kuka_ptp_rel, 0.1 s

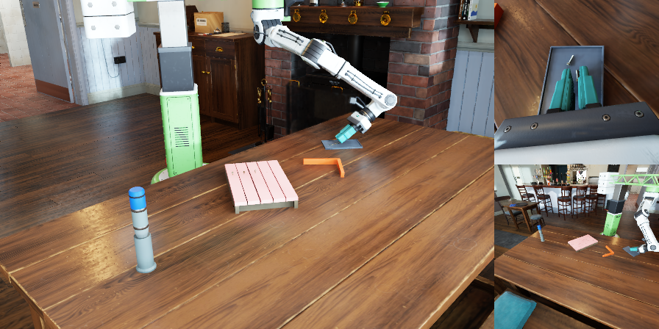R joints 72 84 -126 58 -94 105 159, 564 -413 27, -78 -11 -61, -14 99 1, 12. Torso joints 375. Base. Camera 47 -2172 625, 7 93 -36, 100 -9 -3

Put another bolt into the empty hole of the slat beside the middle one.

PTP_REL {A1 0.08, A2 -0.13, A3 -0.10, A4 -0.02, A5 -0.08, A6 -0.15, A7 0.00}
